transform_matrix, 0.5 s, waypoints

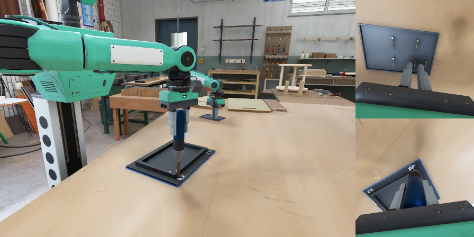R 644 -136 180, 0 0 -100, -42 -91 0, 35. L 537 619 21, 0 0 -100, 94 -34 0, 12. Base. Camera 913 -687 391, -43 86 -28, 90 44 0
right matrix: 0.907 -0.420 -0.003 0.644 -0.420 -0.907 -0.002 -0.136 -0.001 0.003 -1.000 0.180; gripper: 0.035
left matrix: 0.340 0.941 -0.002 0.537 0.941 -0.340 -0.001 0.619 -0.002 -0.002 -1.000 0.021; gripper: 0.012
base: 0.000 0.000 0.000

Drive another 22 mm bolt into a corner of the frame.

right matrix: 0.907 -0.420 -0.003 0.644 -0.420 -0.907 -0.002 -0.136 -0.001 0.003 -1.000 0.174; gripper: 0.000
left matrix: 0.339 0.941 0.003 0.537 0.941 -0.339 0.003 0.618 0.004 0.002 -1.000 0.012
